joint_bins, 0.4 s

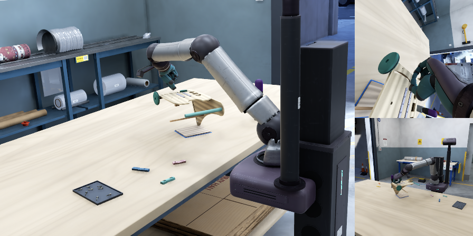R joints -7 43 -32 59 -21 59 23, 655 -233 181, -32 -39 -86, 77 -63 0, 0, tips 18 40 107, 20 51 108, 7 45 63, -10 43 56, -22 41 51. Torso joints 498. Base. Camera -560 1277 622, 60 -75 -28, -79 -61 -6

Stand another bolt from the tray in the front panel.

127 129 128 131 127 125 130 0 128 128 128 128 128 128 128 128 128 128 128 128 128 128 128 128 128 128 128
